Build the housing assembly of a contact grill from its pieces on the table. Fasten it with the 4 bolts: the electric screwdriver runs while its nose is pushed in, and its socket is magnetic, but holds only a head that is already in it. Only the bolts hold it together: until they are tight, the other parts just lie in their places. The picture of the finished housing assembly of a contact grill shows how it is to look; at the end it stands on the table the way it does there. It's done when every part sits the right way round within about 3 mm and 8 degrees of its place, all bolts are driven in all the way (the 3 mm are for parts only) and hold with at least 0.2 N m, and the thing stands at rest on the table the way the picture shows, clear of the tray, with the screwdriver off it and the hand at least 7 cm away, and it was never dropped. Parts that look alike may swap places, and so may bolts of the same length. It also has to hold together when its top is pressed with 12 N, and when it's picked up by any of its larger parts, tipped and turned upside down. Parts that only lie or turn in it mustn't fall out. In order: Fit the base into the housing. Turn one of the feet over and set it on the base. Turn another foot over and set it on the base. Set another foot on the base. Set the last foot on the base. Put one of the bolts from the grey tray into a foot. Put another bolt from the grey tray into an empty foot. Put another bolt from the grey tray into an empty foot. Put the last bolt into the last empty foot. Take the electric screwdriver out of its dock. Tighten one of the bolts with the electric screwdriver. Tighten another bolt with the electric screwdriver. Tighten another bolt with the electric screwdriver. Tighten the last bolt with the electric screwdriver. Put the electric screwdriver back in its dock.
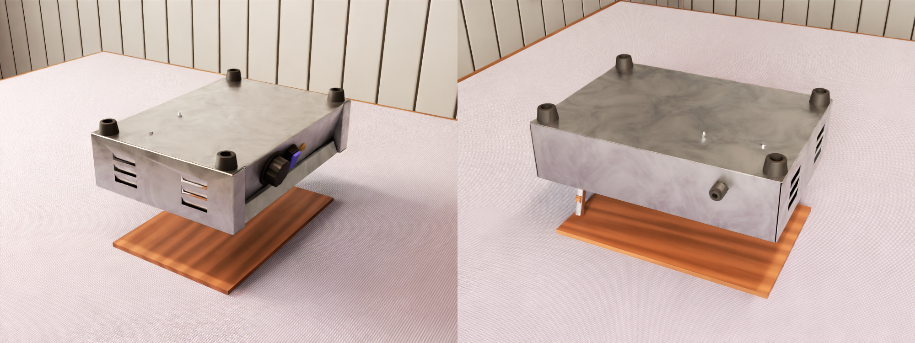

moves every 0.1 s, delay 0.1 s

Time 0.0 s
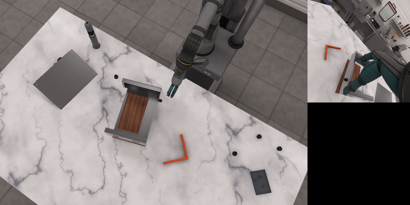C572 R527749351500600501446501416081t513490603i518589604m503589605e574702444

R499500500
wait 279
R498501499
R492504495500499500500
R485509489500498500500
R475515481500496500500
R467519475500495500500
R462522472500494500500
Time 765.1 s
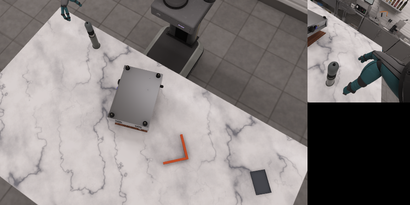C572 R401762459527596488445505417081t513490603i520588605m506589605e476724509

R538492473492528458500
R538491474494531454500e511482497
R537490477496534449500
R534488480497537446500e514480497
R529487484499539442500
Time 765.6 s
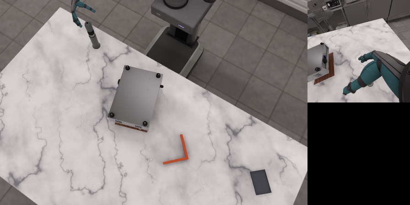C572 R421757445570553452429548449081t513490603i520588605m506589605e481716508

R524487488500541440500e517479497
R519487492501541438500
R514488498501542436500e519479498
R510489503500541435500
R506490508499539435500e520482498
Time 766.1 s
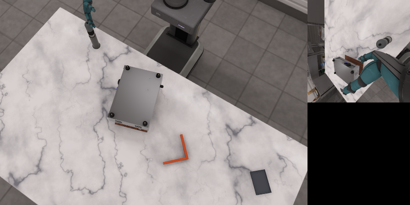C572 R430749439543491410483597482081t513490603i520588605m506589605e489706507

R502491512497537437500
R501492516495535438500e520485498
R500493519493532441500
R500494520491529444500
R500494521490526449500e518489500
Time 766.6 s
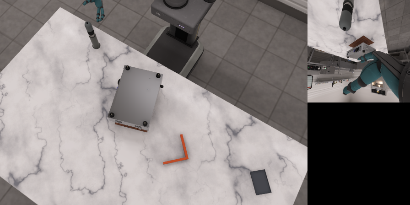C572 R428745445474477406554577466081t513490603i520588605m506589605e498698507

R501494521489523454500
R501494519488519459500
R501495517488516465500
R501496515488513471500e510495498
R501497512490510478500
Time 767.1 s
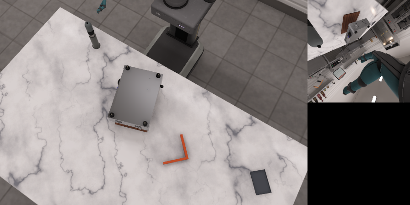C572 R427743455433496426572519434081t513490603i520588605m506589605e506694508

R501497508493507485500
R500499505496504491500
hold
hold
R500500500500500500500
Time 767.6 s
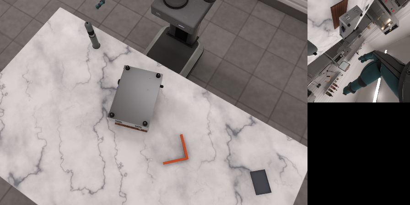C572 R427742459425506434566495425081t513490603i520588605m506589605e509693507

hold
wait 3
Rt500501500m500499500
R499505499t500500501m500500501
R499510499i500499500m500499500
R500518499t500501500
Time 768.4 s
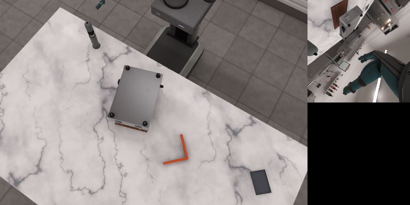C572 R428743459425506434566495425081t513489603i520588605m506589605e508693507

R500524500t500502501m500498500
R500529500t500502501
R499530499t500502501i501502499m500498500
R499530499t500504501i501501499m500498500
R500530499t500509502i500499500m500495500
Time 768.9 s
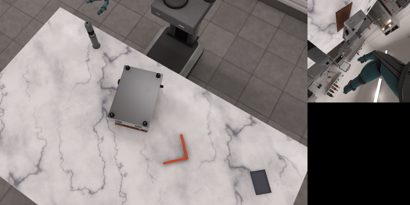C572 R427755459425506434566495425080t513492604i520583606m505587605e502696507

R500530500t500516503i500495501m500492501
R500530500t500499500i500504499m500499500
R500530500t500498499m500501500
R500530500t500493498
R500530500t500497499i500504499m500499500
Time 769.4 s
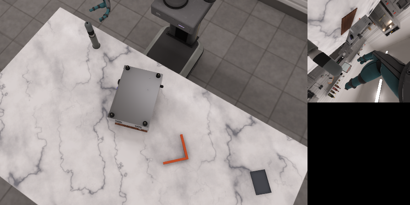C572 R428769459425505434566495425072t513498606i520584606m505583606e493702508

R500531500t500505501i500498501m500495500
R500531499t500515502i500493502m500490500
R500531499t500518502i500491502m500490500
R499530499t501522499i500489501m500489499
R500529500t500513498i500493500m500494499
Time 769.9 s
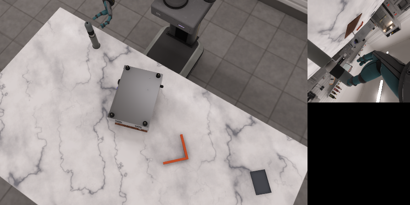C572 R428783459425506434566495425052t513511607i520578607m505573606e485710508

R499524500t499484498i500505498m500509500
R500518500
R500510499
hold
R500501499
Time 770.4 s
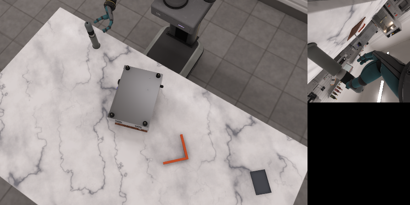C572 R427792459425506434566495425068t512500605i520580606m505580605e479717509

hold
hold
R500500500
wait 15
R496500497
R490499492
R482499485
R476499481
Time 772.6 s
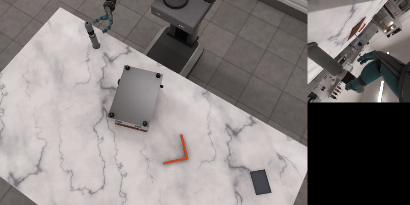C572 R427792459425506434566495425070t512498605i520581606m505581605e479718509

R472500478
R471500478
R473500479
R478500482
R483500486
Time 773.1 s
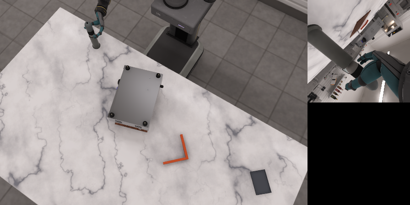C572 R415792450426506433566495425070t512498605i520581606m505581605e476724505

R488500488
R490499490
R491500491
R493500493
hold
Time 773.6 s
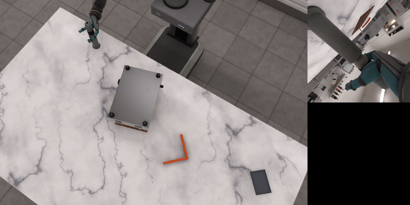C572 R408792444425506434566495425070t512498605i520581606m505581605e474727503

hold
hold
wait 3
Rt500503500i500496500m500495500
hold
Rm500495500
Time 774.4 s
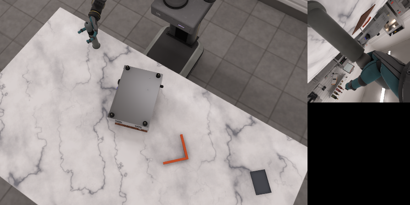C572 R407792443425506434566495425066t512500605i520579606m505579605e474728502

Rt500503500i500497500m500495500
Ri500497500m500495500
Ri500497500m500495500
Rt500502500i500497500m500495500
Rt500502500i500497500m500495500
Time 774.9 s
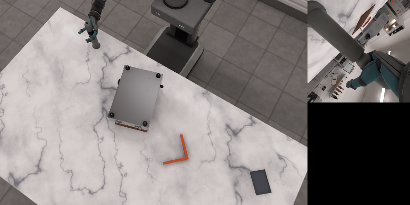C572 R407792443425506434566495425057t512503605i520574606m505571605e474728502

Ri500496500m500495500
Rt500502500m500495500
Rt500502500i500496500m500495500
Rt500502500i500496500m500495500
Rt500502500i500496500m500495500
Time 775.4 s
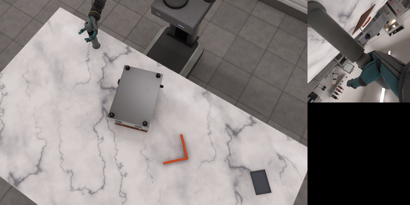C572 R407792443425506434566495425048t512506605i520569606m505564605e474728502

Rt500503500i500495500m500495500
Ri500495500m500495500
Rt500503500i500494500m500495500
Rt500503500i500494500m500495500
Rt500504500i500494500m500495500
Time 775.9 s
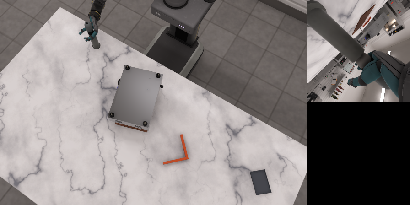C572 R407792443425506434566495425037t512509605i520562606m505556605e474728502

Rt500505500i500494500m500495500
Rt500505500i500494500m500494500
Rt500506500i500494500m500494500
Rt500507500i500494500m500494500
Rt500507500i500494500m500494500
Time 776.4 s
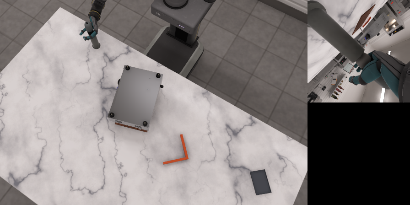C572 R407792443425506434566495425024t513515605i520553606m505549606e474728502

Rt500508500i500493500m500495500
Rt500508499i500499499
Rt501508498i500495498m500497498
Rt502519493i498489495m499492494
Rt503528488i497484493m498487491
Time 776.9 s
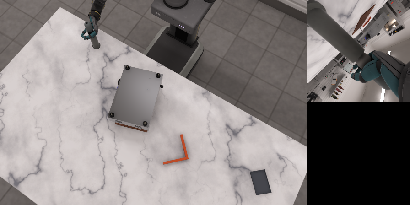C572 R407792443425506434566495425005t513527604i520547605m505541605e474728502

Rt503526487i496485493m498487492
Rt502520490i496486493
Rt501516492i494485493m499493497
Ri493485493
Ri494484492m499495497
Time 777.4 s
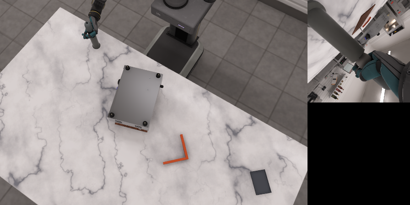C572 R407792442425506434566495425000t513540599i520541603m504530598e474728502

hold
Rt502514494i495486493
hold
R500494500m499495497
R500486500m499495496
R500476500t502514493
R501470500
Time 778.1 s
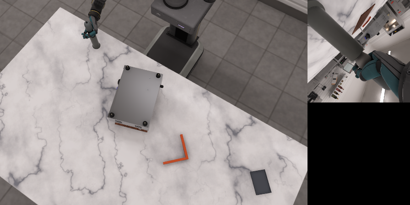C572 R407791443425506434566495425000t513540600i520541604m504529598e474727502

R500468500t502513494m499495496
R501468500
R500468500
R500468500e513481497
R500467500m499494495
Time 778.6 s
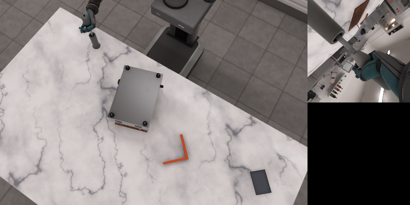C572 R407778443425506434566495425000t513540599i520541604m504529598e479717503

R501467499
R501468499t502512495
R500470500
R500478500i495485492
hold
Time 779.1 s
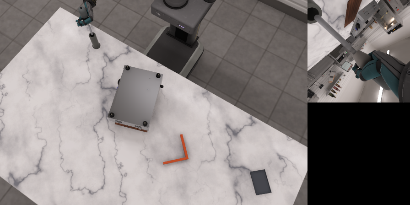C572 R407763443425506434566495425000t513539600i520541604m504528597e485710502

hold
Ri495483490
Ri495482490m499494495
hold
Ri495484491
Rt502512495i496485492
hold
Rm499494495
Ri496483491
hold
R500499500501500499500t503511495
Ri496484491
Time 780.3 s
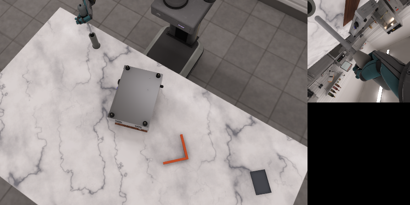C572 R407760443425505434566495425000t512539600i519541604m503528597e486709502

Rm499494494
Ri496482490
Rt502511496i495483490
Rm499495496
hold
Ri496484491
Ri496485491
Ri496484491m499495495
Ri496483490
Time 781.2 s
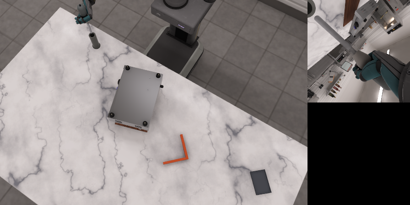C572 R407760443425506434566495425000t512538600i519540603m503527596e486708502

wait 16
Ri495482489
hold
Ri495483490
Ri496485491m499495495
Ri496486492
Ri495485491
Ri495483490
hold
Ri495485491
Ri496485492
Ri495485491
Ri495484491
Ri495483490m499495496
Ri495484491
hold
hold
hold
hold
hold
hold
hold
hold
Ri495484490
hold
hold
R500490500i495483490
R499477500
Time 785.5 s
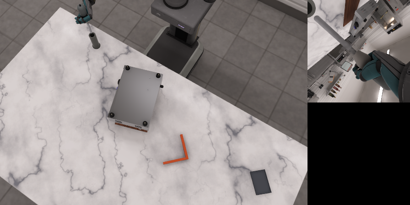C572 R407760443425506434566495425000t512538600i519539602m503526595e486708502

R499468500i495484490
R500467499i495484490
R500476499
hold
R500496500m499494495
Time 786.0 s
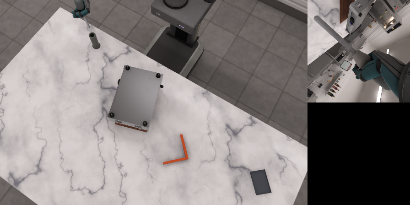C572 R407748443425506434566495425000t512538600i519538602m503526595e491704503

hold
hold
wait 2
B505503500
B515511500
B528520500
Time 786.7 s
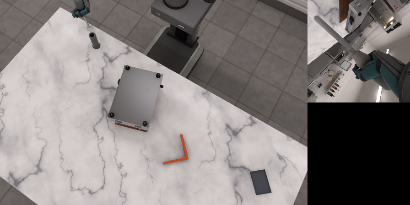C572 R407747442425506434566495425000t512538600i519538602m503526595e491704502

Ri495484490 B539527501
B545532501
B546533501
Rt503512495m499494494 B541529501
B532523501
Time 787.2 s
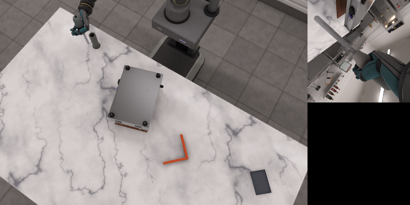C572 R408748418426506434566495425000t512538600i519538602m503526595e492704478

B520514500
Rt503512496i495483490
hold
Ri495484490
Rm499495495
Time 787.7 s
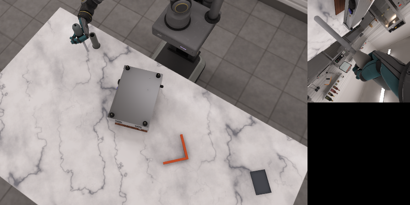C572 R408748407426506434566495425000t512538600i519539603m503526595e493704467

Rt503513495
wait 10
Ri495483490
R501499498
R504499491
R509499481
